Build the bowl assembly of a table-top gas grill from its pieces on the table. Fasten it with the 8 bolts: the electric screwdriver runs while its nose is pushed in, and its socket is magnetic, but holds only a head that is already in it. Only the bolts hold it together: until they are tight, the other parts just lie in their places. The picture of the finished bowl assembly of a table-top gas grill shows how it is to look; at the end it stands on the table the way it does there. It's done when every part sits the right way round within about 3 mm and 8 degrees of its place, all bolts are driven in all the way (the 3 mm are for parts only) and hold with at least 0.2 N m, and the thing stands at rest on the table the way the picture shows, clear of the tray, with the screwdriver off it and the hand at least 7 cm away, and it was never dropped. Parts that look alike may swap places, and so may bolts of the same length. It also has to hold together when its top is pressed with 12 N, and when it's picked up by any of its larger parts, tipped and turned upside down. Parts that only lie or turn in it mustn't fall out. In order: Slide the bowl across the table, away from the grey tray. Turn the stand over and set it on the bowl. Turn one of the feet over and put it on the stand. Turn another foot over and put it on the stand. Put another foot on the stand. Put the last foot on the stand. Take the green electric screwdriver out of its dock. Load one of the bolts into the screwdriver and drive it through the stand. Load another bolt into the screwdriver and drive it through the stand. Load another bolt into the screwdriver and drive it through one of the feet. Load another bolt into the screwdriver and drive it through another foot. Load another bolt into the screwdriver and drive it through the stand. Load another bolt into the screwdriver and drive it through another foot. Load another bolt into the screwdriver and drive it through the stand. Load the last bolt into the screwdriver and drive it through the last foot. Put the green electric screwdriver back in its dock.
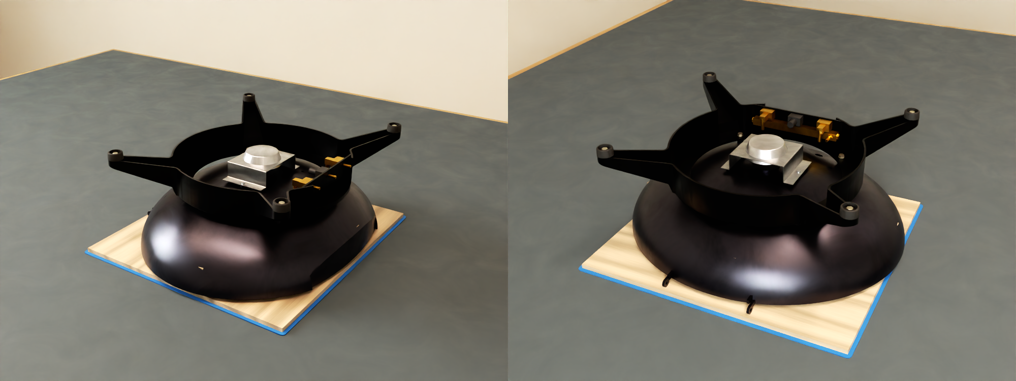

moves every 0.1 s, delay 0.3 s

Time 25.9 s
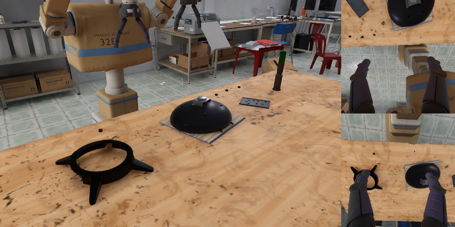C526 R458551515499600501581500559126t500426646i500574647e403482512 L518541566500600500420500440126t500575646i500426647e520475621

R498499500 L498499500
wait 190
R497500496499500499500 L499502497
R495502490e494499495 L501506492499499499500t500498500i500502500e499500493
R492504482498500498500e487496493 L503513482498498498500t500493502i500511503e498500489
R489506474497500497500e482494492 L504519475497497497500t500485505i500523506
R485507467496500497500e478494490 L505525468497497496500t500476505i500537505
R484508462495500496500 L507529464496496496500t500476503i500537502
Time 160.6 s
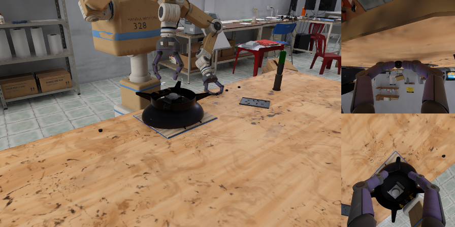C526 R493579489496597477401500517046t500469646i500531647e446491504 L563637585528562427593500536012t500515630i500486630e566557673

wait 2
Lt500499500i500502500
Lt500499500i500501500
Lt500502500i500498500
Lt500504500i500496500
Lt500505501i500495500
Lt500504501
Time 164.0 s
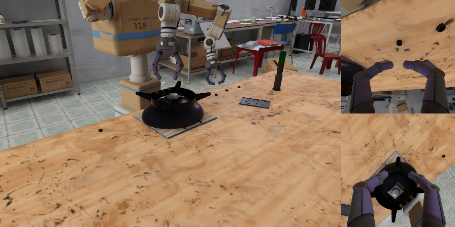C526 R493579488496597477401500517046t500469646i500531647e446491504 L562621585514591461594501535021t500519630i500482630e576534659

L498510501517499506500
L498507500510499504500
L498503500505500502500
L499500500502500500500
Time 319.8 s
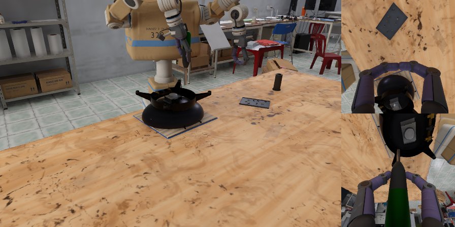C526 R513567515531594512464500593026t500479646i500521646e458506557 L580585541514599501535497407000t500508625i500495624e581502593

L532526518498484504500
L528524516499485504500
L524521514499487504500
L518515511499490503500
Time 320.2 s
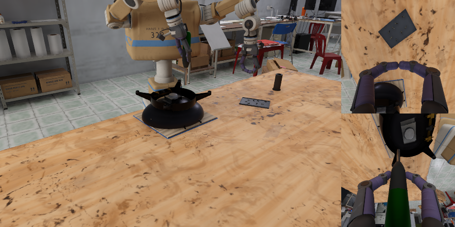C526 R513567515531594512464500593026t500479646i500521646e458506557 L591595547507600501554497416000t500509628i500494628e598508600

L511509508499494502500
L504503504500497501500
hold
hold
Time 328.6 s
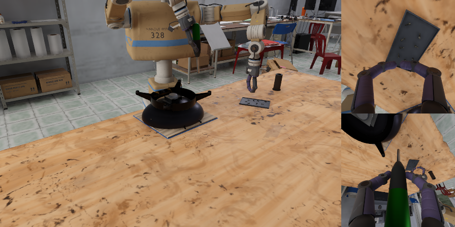C526 R527561539543590496531490595026t500479646i500521646e443503551 L603625565500600499504499400006t500512630i500489630e615527610

R501504506501504499500
Ri500461478
hold
hold
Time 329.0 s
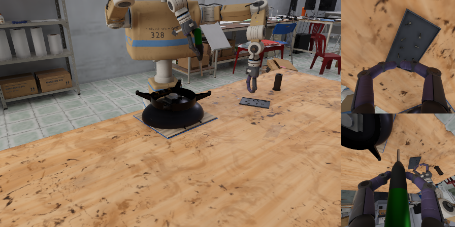C526 R530567544544589490546486588026t500479646i500521646e445506551 L603626565500600499504499400006t500512630i500489630e615527610

hold
R498498501
hold
hold
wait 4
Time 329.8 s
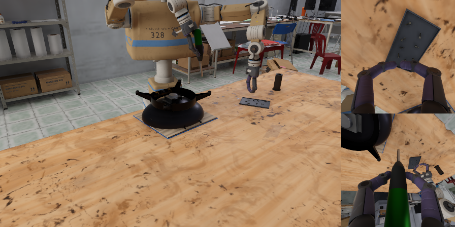C526 R531568545545589490547486587026t500479646i500521646e445507550 L603626565500600499504499400006t500512630i500489630e615527610

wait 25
L499500501
L499505501
L499511501501500500500
L499516501
L498520501
L499519502
L499514501500500500500
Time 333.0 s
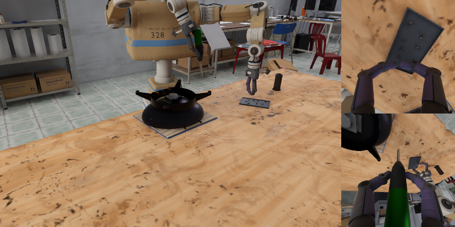C526 R531568545545589490547486587026t500479646i500521646e445507550 L603629565500600500504500400006t500512630i500489630e615529609

L500509501
L499505501
L499502501
L499501500e500508500
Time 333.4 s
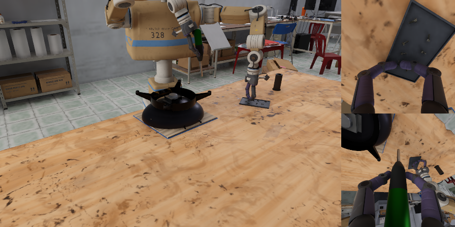C526 R531568545545589490547486587026t500479646i500521646e445507550 L603637565500600501504501400006t500512630i500489630e613534607

hold
Li500499501
hold
Li500499502
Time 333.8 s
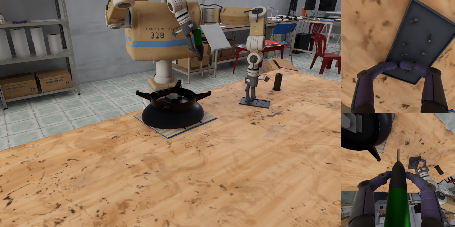C526 R530568545545589490547486587026t500479646i500521646e445507550 L603638564500600501504501400005t500511629i500490630e613536607

Lt500501502
hold
Li500498502
L500501502
hold
Li500498502
Lt500502502
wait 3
Lt500501502i500499502
Lt500496501i500504501
Lt500496500
Lt500496500i500505500
Lt500501500i500501500
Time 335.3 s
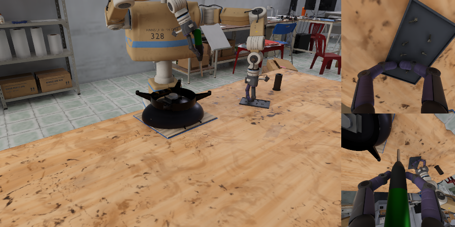C526 R530568545545589490547486587026t500479646i500521646e445507551 L603638564500600500504500400005t500511630i500490630e614536608

Lt500499498i500505497
hold
Lt500498499i500504498
Lt500497499i500504498
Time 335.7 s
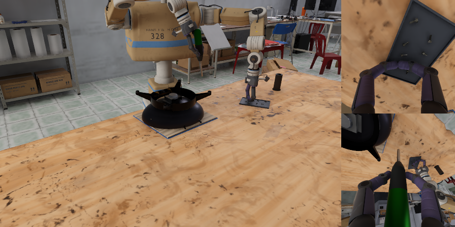C526 R530568545545589490547486587026t500479646i500521646e445507551 L603638565500600501504501400000t500507630i500493630e614536608

L499500500i500505498
L499499500t500496498i500506497
L499496500t500498499i500504499
L499494500t500500499i500501500
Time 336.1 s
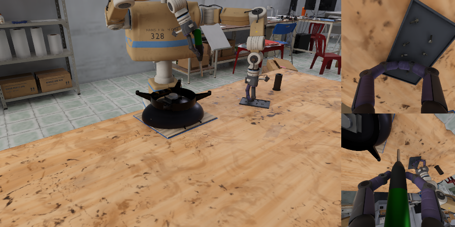C526 R531568545545589490547486587026t500479646i500521646e445507551 L603638565500600501504501400000t500507629i500493629e614536607

L499489500t500502500i500498500
L499481501
L499475501t500502500
L499472500t500502500i500498500
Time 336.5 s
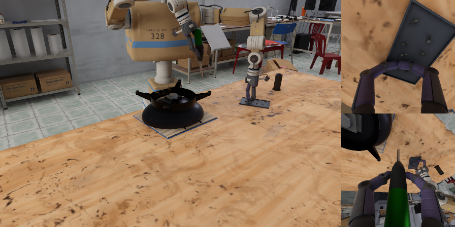C526 R531568545545589491547486587026t500479646i500521646e445507551 L603637564500600501504501400000t500507629i500493630e614536608

L499473500t500502501i500498501
L499477501
L499484501
hold
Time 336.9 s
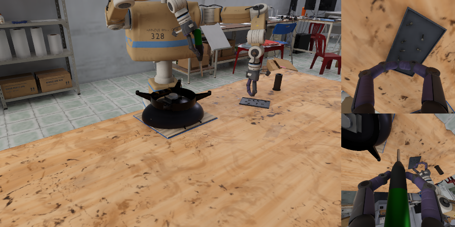C526 R531568545545589490547486587026t500479646i500521646e445507551 L603629564500600500504500400002t500510629i500491630e615531610

L499497501
L499498501
hold
hold
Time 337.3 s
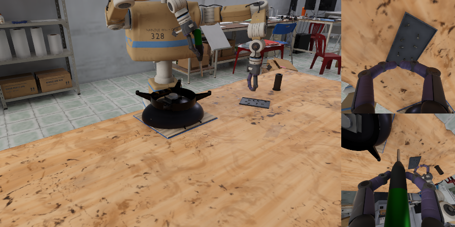C526 R531568545545589490547486587026t500479646i500521646e445507551 L603623564500600500504500400005t500511630i500490631e615528611

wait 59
R497496502499501501500 L498498501
R497493502499502503500 L498497501
R496488502498502505500e511484513 L499496501
R495485502497503507500e513477519
R494483502496504508500e514474524 L499499501
